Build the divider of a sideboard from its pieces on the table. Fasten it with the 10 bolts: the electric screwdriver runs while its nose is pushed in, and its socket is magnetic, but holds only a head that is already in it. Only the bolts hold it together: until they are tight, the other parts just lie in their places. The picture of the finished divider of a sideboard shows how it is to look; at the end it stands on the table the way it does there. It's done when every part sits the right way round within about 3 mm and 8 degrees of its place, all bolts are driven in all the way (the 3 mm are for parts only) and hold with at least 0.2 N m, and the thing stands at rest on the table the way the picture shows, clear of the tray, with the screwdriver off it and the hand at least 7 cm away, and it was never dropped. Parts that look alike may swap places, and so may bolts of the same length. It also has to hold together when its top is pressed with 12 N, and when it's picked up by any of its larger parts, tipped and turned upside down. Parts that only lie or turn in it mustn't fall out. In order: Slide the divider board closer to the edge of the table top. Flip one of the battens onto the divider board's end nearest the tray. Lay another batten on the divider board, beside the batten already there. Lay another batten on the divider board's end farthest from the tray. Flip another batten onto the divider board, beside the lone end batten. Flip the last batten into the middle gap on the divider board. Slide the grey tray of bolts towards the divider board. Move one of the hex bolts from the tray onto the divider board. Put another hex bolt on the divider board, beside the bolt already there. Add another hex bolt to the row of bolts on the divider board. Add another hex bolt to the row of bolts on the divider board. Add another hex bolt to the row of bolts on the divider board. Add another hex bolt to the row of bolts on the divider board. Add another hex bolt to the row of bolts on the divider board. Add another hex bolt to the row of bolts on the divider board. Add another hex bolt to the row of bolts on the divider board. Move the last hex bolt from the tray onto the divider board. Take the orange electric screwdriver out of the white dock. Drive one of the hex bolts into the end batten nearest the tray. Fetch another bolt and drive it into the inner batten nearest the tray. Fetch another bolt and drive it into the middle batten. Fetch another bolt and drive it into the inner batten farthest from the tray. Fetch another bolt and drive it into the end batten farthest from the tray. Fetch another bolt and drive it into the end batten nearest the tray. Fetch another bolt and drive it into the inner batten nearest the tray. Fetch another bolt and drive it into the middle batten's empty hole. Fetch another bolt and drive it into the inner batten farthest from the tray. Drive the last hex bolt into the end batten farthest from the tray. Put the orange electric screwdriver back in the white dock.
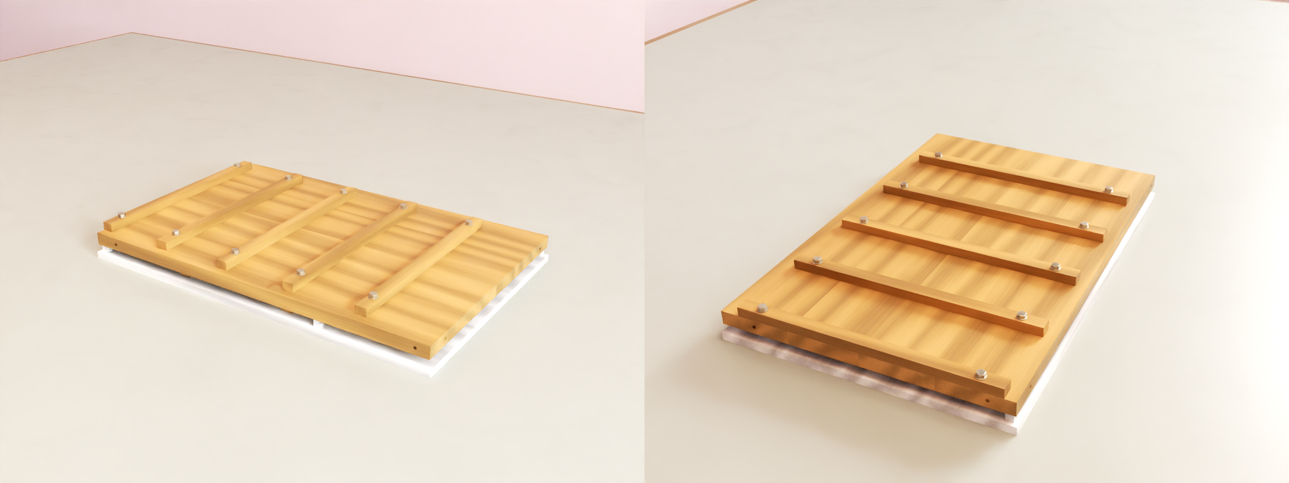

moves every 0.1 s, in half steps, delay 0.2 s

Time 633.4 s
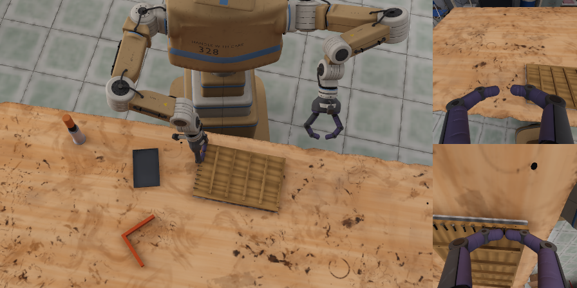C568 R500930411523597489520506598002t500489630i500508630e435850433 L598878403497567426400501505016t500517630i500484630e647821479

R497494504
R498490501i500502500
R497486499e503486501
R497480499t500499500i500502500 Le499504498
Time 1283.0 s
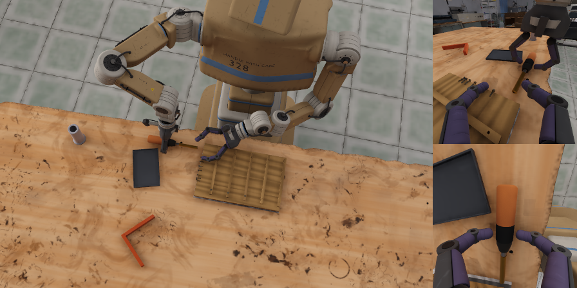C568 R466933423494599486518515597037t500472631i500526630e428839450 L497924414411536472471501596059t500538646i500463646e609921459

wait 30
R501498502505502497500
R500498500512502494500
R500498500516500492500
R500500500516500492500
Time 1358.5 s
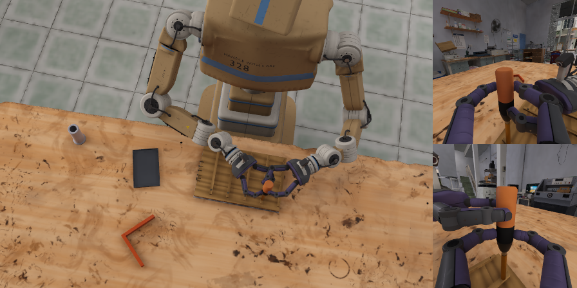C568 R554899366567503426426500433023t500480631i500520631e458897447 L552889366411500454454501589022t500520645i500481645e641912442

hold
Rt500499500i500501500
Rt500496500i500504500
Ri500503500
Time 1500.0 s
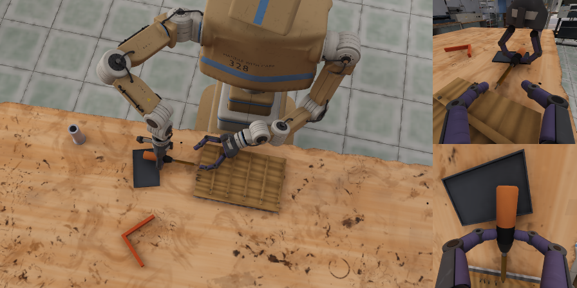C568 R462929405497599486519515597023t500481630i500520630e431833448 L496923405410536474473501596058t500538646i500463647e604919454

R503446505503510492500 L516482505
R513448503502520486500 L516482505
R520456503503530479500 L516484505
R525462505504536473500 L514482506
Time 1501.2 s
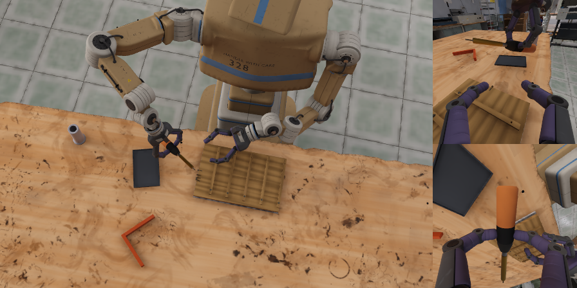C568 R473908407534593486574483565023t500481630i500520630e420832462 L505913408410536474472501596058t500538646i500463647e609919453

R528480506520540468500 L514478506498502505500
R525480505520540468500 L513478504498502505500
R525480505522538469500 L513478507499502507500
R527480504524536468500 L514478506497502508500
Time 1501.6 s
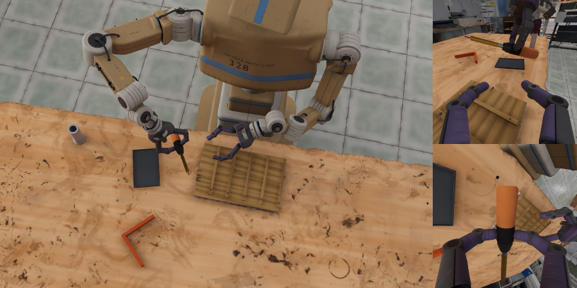C568 R479904408551585485583457537023t500481630i500520630e417837467 L508908409409533474473501596058t500538646i500463647e611919452

R527482504522536469500 L515480504497502508500
R527484504525536469500 L516480505499502507500
R527484504527534469500 L515480508499502507500
R528484506528534468500 L514478506497502508500
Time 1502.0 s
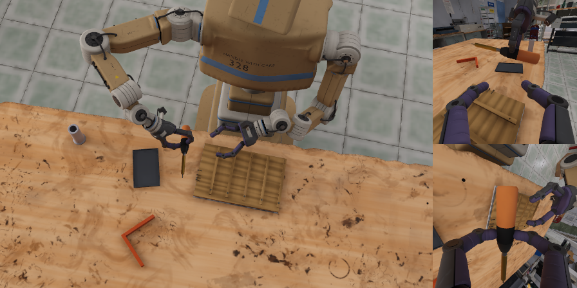C568 R485901408565574482576435504023t500481630i500520630e414842471 L511904410407528475474501597058t500538646i500463647e613919452

R528486506528532468500 L514478506497502508500
R528486506528532468500e493516517 L515480508497502508500
R529488508530532467500 L515480508499502507500e511504499
R528490506530530467500e493520517 L515478508499502507500
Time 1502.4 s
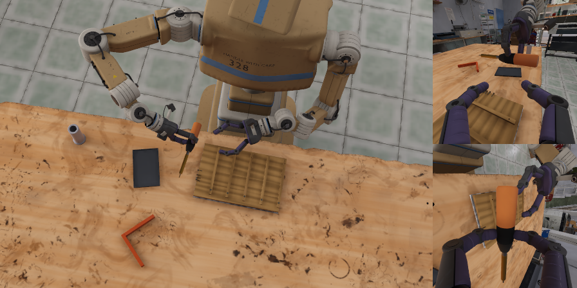C568 R491898409576561478555422471023t500481630i500520630e412847475 L514900411406523476475501597058t500538646i500463647e616920452

R528492506530528467500 L516478505497502508500e511506495
R527486504529528465500 L516476505497502508500
R526488507529526465500 L517478507497502508500
R527494509532524466500 L516482505499502507500
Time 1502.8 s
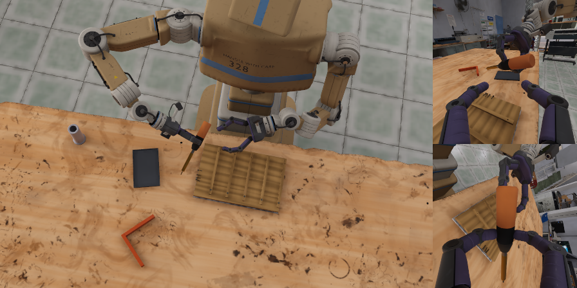C568 R497896410584547472525422443023t500481630i500520630e411851479 L517896412404518477477501597058t500538646i500463647e618921452

R523492506529522469500 L513482504499500507500
R513492504517514480500 L508488503
R505494502504504494500
R503496501
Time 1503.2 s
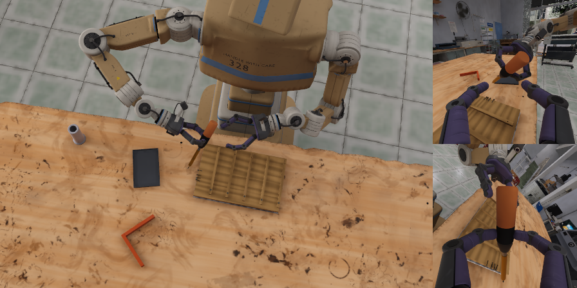C568 R503894411588533466494435424023t500481630i500520630e410855481 L520891413403512478477501597058t500538646i500463647e621920453

hold
hold
R506496504505504493500 L506492504498502501500
R519496506519512479500 L510484506498502505500
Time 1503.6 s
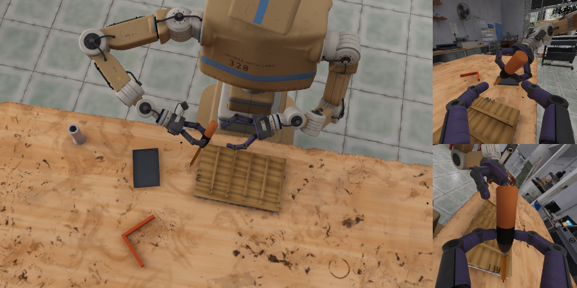C568 R503893411588531465491437423023t500481630i500520630e410855481 L520891413403512477477501597058t500538646i500463647e621920453

R528494506529520469500 L515480508499502507500
R530494507533520463500 L517480507499502507500
R528496506534520461500 L514478506497502508500
R528496506534520461500 L513480504497502508500
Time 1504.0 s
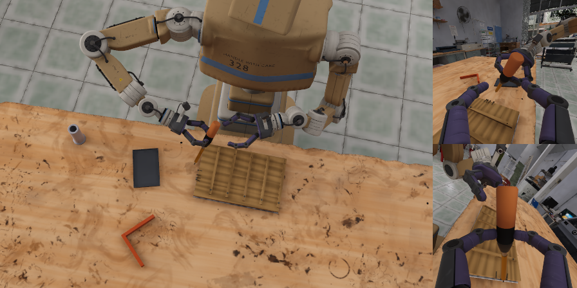C568 R507893411589524461477449417023t500481630i500520630e410858482 L521889414403509478478501598058t500538646i500463647e622920453

R528496506532518461500 L515482504497502508500
R524498508528514466500 L513482504
R519500506520512474500 L509484504498500505500
R514500506513508482500 L507488501
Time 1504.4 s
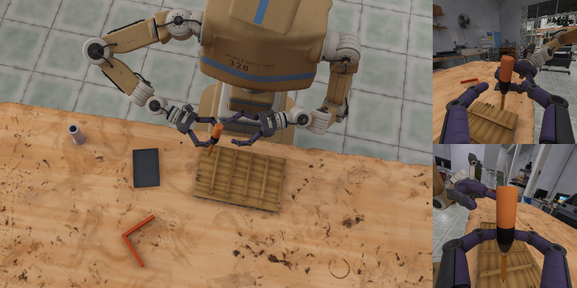C568 R512892412587508452454482413023t500481630i500520630e412865480 L524885415402503480480501598058t500538646i500463647e625920454

R512498505508504489500 L505492502499500503500
hold
hold
hold
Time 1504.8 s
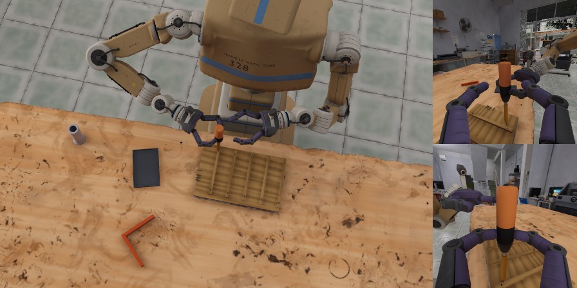C568 R515892412585501447447500415023t500481630i500520630e413869479 L525882415402501480480501598058t500538646i500463647e626920454

hold
hold
hold
hold
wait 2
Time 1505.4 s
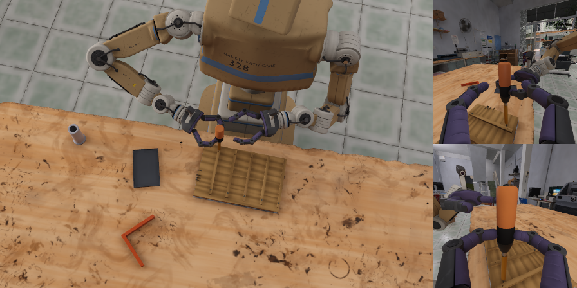C568 R515892412585501447447500415023t500481630i500520630e413869479 L525882415402500480480501598058t500538646i500463647e626920454

hold
hold
hold
hold
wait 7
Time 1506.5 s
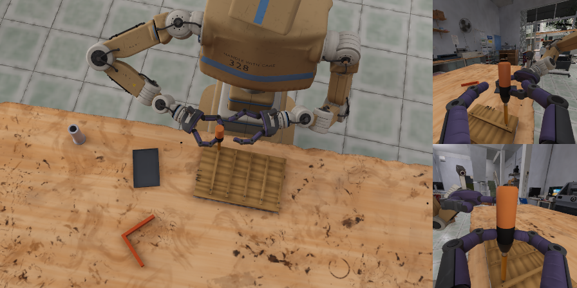C568 R515892412585501447447500415023t500481630i500520630e413869479 L525882415402500480480501598058t500538646i500463647e626920454

hold
hold
hold
hold
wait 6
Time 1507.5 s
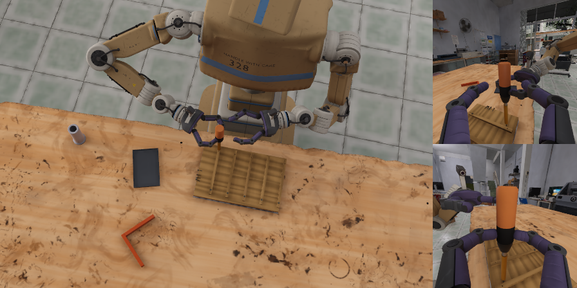C568 R515892412585501447447500415023t500481630i500520630e413869479 L525882415402500480480501598058t500538646i500463647e626920454

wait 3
R504500503 L496498500
R504502503501500502500 L487498500t500499500i500501500
R502504504 L478500496
R502506504501500502500 L470502495i500502500
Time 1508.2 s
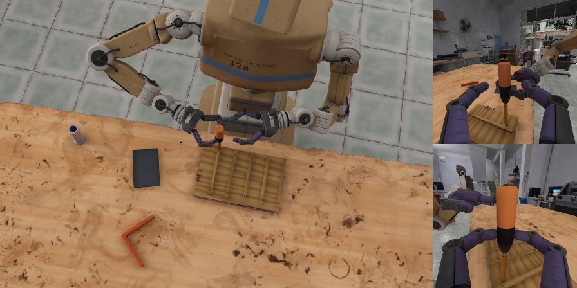C568 R515892412585501447447500415023t500481630i500520630e413870479 L525882415402500480480501598058t500538646i500463647e625920454

R503506501 L469502496t500494500i500510499
R503504501 L469502496t500488498i500517497
R504502503 L471502497t500499500i500499500
L479502497500500500500i500494501
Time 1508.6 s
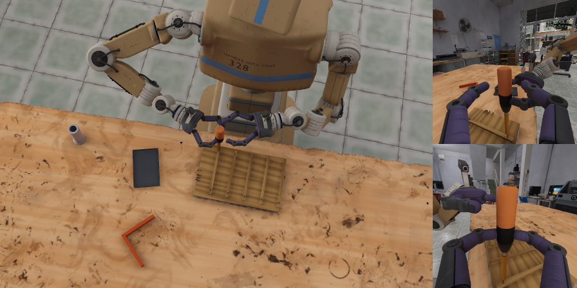C568 R515894412585503447447500415023t500481630i500520630e413870479 L518883414402500480480501598054t500536646i500465646e619920454

L488502499
L497500499
Lt500501500
hold
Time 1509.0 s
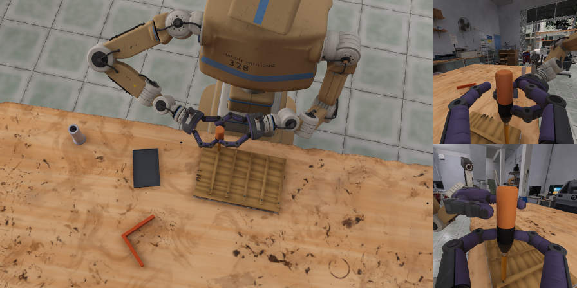C568 R515895412585503447447500415023t500481630i500520630e413871479 L513884413402500480480501598051t500534646i500467647e614920454

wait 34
Rt500515491i500476486
R501496502t500516490i500476485
Rt500518489i500474484
R503498501
hold
R503500501
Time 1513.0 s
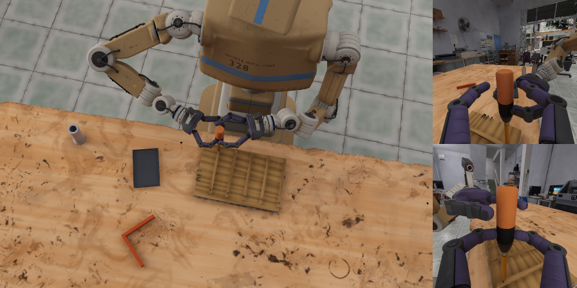C568 R515895412585503447447500415023t500481630i500520630e413870479 L513884413402501480480501598053t500535646i500465647e614920454

hold
hold
hold
hold
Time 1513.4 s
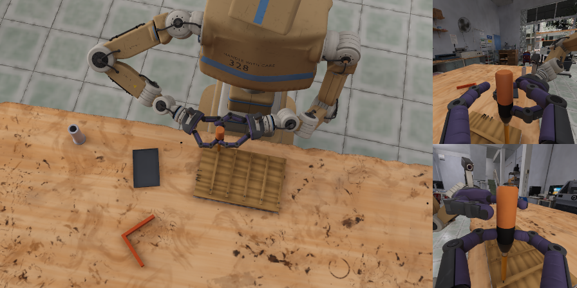C568 R516895412585502447447500415023t500481630i500521630e413871479 L513884413402501480480501598053t500535646i500465647e614920454

hold
hold
hold
hold
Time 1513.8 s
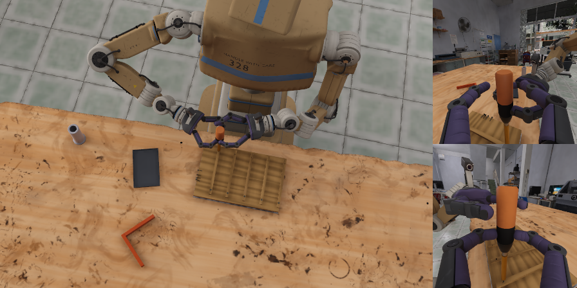C568 R516895412585503447447500415023t500481630i500521630e413871479 L513884413402501480480501598053t500535646i500465647e614920454

hold
hold
hold
hold
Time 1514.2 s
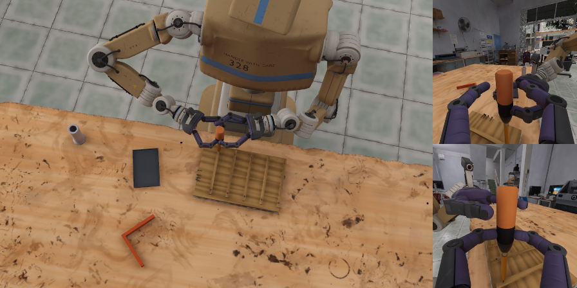C568 R516895412585503447447500415023t500481630i500521630e413871479 L513884413402501480480501598053t500535646i500465647e614920454

hold
hold
hold
hold
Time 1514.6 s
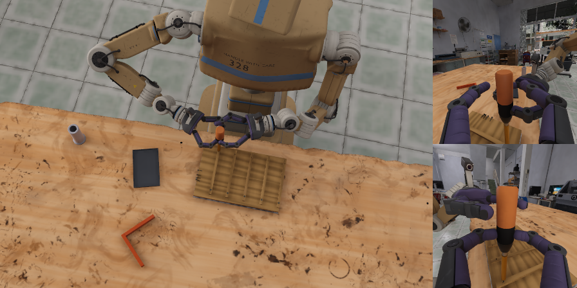C568 R516895412585503447447500415023t500481630i500521630e413871479 L513884413402501480480501598053t500535646i500465647e614920454

hold
hold
hold
hold
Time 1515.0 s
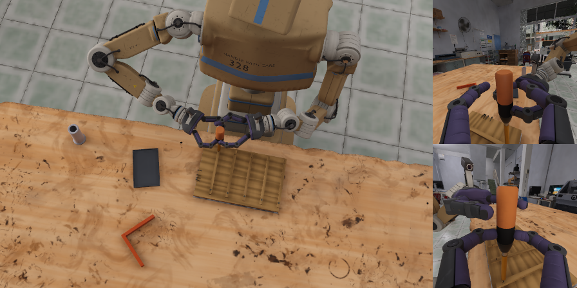C568 R516895412585503447447500415023t500481630i500521630e413871479 L513884413402501480480501598053t500535646i500465647e614920454

hold
hold
hold
hold
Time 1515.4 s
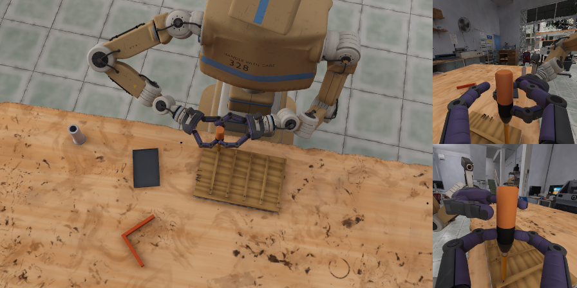C568 R516895412585503447447500415023t500481630i500521630e413871479 L513884413402501480480501598053t500535646i500465647e614920454

hold
hold
hold
hold
